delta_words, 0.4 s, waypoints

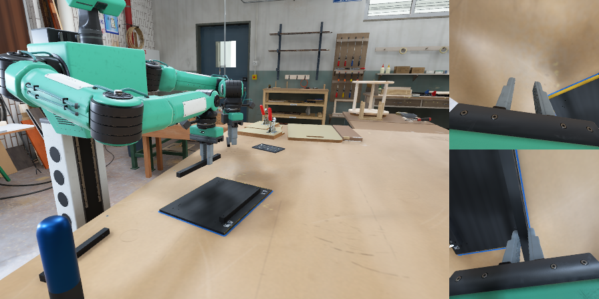R -61 295 890, 0 100 1, -85 0 53, 14. L 33 270 1077, 0 100 0, 32 0 -95, 32. Base. Camera 391, 0 28 96, 100 0 0

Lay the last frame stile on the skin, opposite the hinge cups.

R left 1 down 28 near 32 close 14 L right 0 tipaway 0 B500500500
